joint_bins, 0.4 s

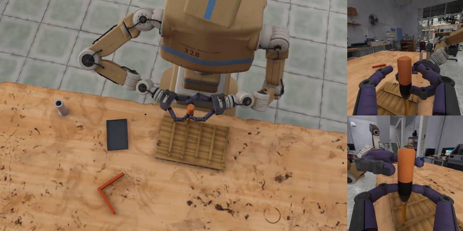R joints 59 53 -97 130 17 -6 142, 355 -27 160, 39 92 -4, 92 -39 0, 23, tips 0 -20 130, 0 19 130. L joints 16 13 -19 131 -53 -19 139, 352 -31 206, 36 -93 0, -93 -36 0, 54, tips 0 36 146, 0 -35 147. Torso joints 388. Base. Camera 995 -35 1742, -37 -4 -93, -16 99 2

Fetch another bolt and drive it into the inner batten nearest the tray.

126 127 128 127 129 129 127 17 128 128 128 128 128 128 128 128 128 128 128 128 128 110 128 128 128 128 128 128 128 128 128 128
